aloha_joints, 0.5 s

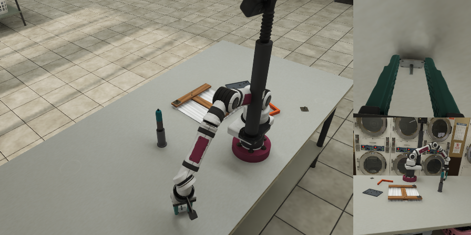R joints -94 56 78 -30 64 118, 8 458 26, 19 -12 -97, 54 84 0, 37. Camera -442 906 975, 55 -55 -62, -73 -68 -5
[-1.647, 0.973, 1.357, -0.526, 1.123, 2.051, 0.47]

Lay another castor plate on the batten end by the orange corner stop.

[-1.562, 0.922, 1.508, -0.209, 0.829, 1.908, 0.42]
